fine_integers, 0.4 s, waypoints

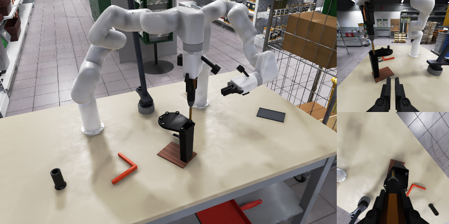R 462 75 379, -1 0 -100, 71 -71 0, 30. L 354 319 242, -1 -98 -18, -100 0 0, 8. Camera 1282 -328 856, -78 29 -55, 36 93 -3
46167,7496,37904,29028,12000,-105,3011,35403,31942,24242,13407,-13437,11109,801

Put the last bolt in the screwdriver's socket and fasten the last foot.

46274,7555,37714,29029,11998,-101,2039,35404,31937,24247,13403,-13438,11107,900
